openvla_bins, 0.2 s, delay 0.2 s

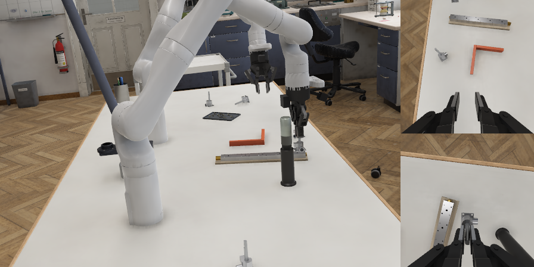R 319 -13 1533, 10 95 30, 15 29 -95, 9. L 252 -186 1922, 9 99 -12, -99 10 3, 28. Camera 623, -10 -94 -31

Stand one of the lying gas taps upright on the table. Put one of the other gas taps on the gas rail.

115 128 145 130 142 132 0 128 128 128 128 128 128 84
